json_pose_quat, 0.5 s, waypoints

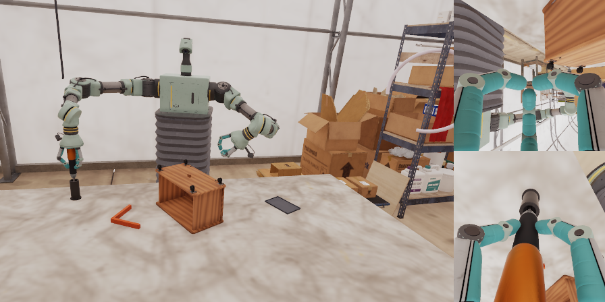R 549 -435 164, 3 -2 -100, -56 82 -3, 22, tips 0 -21 144, 15 8 144, -16 10 144. L 470 230 248, -25 -72 -65, 93 1 -38, 10, tips 0 13 132, 11 -6 133, -11 -7 133. Base. Camera 1846 237 705, -95 1 -31, -1 100 6
{"right": {"position": [0.549, -0.435, 0.164], "rotation": [0.014, -0.296, 0.955, -0.013], "gripper": 0.022, "thumb": [0.000, -0.021, 0.144], "index": [0.015, 0.008, 0.144], "middle": [-0.016, 0.010, 0.144]}, "left": {"position": [0.470, 0.230, 0.248], "rotation": [0.148, 0.581, 0.697, -0.394], "gripper": 0.010, "thumb": [0.000, 0.013, 0.132], "index": [0.011, -0.006, 0.133], "middle": [-0.011, -0.007, 0.133]}, "base": [0.000, 0.000, 0.000]}

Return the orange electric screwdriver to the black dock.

{"right": {"position": [0.548, -0.435, 0.141], "rotation": [0.015, -0.296, 0.955, -0.014], "gripper": 0.007, "thumb": [0.000, 0.006, 0.128], "index": [-0.017, -0.010, 0.116], "middle": [0.017, -0.010, 0.116]}, "left": {"thumb": [0.000, 0.012, 0.132], "index": [0.011, -0.007, 0.132], "middle": [-0.011, -0.006, 0.133]}, "base": [0.000, 0.000, 0.001]}
